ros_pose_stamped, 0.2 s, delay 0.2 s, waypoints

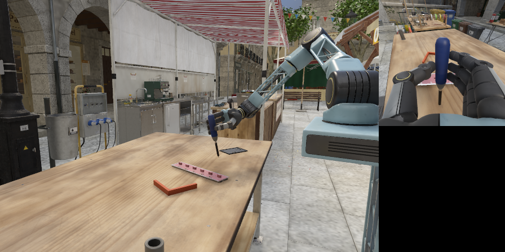R 611 -96 969, 30 92 -26, 95 -32 -1, 25, tips 0 -26 175, 30 23 178, 0 23 177, -30 23 178. Base. Camera 82 1012 1177, 51 -84 -16, -86 -52 0
pose: {position: {x: 0.6114, y: -0.0955, z: 0.9693}, orientation: {x: -0.646, y: -0.461, z: -0.492, w: 0.359}}
gripper: {position: 0.0252}
thumb: {thumb_x: 0.0000, thumb_y: -0.0257, thumb_z: 0.1754}
index: {index_x: 0.0303, index_y: 0.0229, index_z: 0.1775}
middle: {middle_x: 0.0000, middle_y: 0.0229, middle_z: 0.1773}
ring: {ring_x: -0.0303, ring_y: 0.0231, ring_z: 0.1775}
base: {forward: 0.0000, left: 0.0000, turn_left: 0.000}

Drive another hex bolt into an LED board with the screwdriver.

pose: {position: {x: 0.5896, y: -0.0426, z: 0.9667}, orientation: {x: -0.552, y: -0.472, z: -0.518, w: 0.452}}
gripper: {position: 0.0112}
thumb: {thumb_x: 0.0000, thumb_y: -0.0021, thumb_z: 0.1662}
index: {index_x: 0.0303, index_y: 0.0097, index_z: 0.1733}
middle: {middle_x: 0.0000, middle_y: 0.0097, middle_z: 0.1728}
ring: {ring_x: -0.0303, ring_y: 0.0097, ring_z: 0.1733}
base: {forward: 0.0004, left: 0.0000, turn_left: 0.000}
